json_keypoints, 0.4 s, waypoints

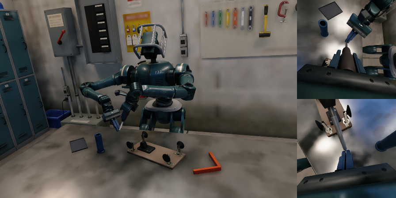R 442 -124 83, 30 53 -80, 87 -49 0, 1. L 492 -30 210, -27 -54 -80, -96 16 21, 35. Base. Camera 1493 541 677, -87 -36 -32, -35 93 -10
{"right": {"points": [406.6, -187.2, 178.9, 432.9, -118.6, 83.4, 451.5, -129.1, 83.4]}, "left": {"points": [523.7, 35.3, 305.9, 464.9, -25.1, 216.1, 518.2, -34.2, 204.4]}, "base": [0.0, 0.0, 0.000]}

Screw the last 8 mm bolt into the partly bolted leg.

{"right": {"points": [407.3, -187.1, 178.6, 427.0, -114.9, 83.0, 458.4, -133.2, 82.6]}, "left": {"points": [524.8, 34.8, 307.7, 482.5, -28.2, 214.2, 501.8, -31.5, 209.9]}, "base": [0.0, 0.5, 0.000]}
